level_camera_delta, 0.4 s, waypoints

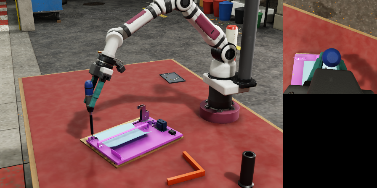R -193 515 1166, -39 88 -27, -58 -1 81, 30. Camera 1456, -1 38 92, 100 2 0

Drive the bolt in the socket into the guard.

R499503500500500500470
